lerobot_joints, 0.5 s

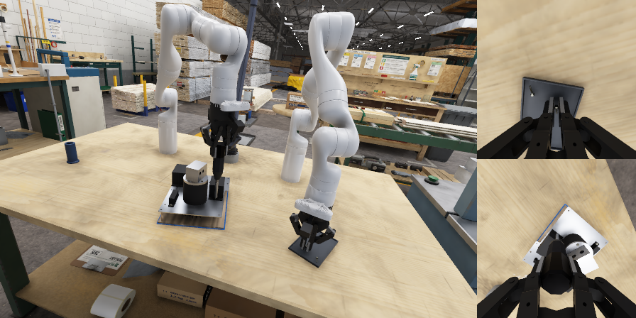R joints 41 42 -13 60 8 80 2, 451 99 233, -2 0 -100, 81 -58 -1, 34. L joints -3 43 11 101 -12 37 35, 525 415 33, 0 0 -100, -26 -97 0, 6. Camera 1110 328 501, -89 -22 -39, -28 95 10
{"right_j1.pos": 41.2, "right_j2.pos": 41.9, "right_j3.pos": -12.9, "right_j4.pos": 59.8, "right_j5.pos": 7.8, "right_j6.pos": 79.9, "right_j7.pos": 1.9, "right_grip.pos": 40, "left_j1.pos": -3.4, "left_j2.pos": 43.0, "left_j3.pos": 10.6, "left_j4.pos": 101.0, "left_j5.pos": -11.6, "left_j6.pos": 37.3, "left_j7.pos": 35.5, "left_grip.pos": 7}

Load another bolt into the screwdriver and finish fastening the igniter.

{"right_j1.pos": 41.0, "right_j2.pos": 42.0, "right_j3.pos": -12.9, "right_j4.pos": 61.2, "right_j5.pos": 7.8, "right_j6.pos": 78.4, "right_j7.pos": 1.9, "right_grip.pos": 28, "left_j1.pos": -4.6, "left_j2.pos": 43.1, "left_j3.pos": 10.4, "left_j4.pos": 100.7, "left_j5.pos": -11.5, "left_j6.pos": 37.3, "left_j7.pos": 36.3, "left_grip.pos": 4}
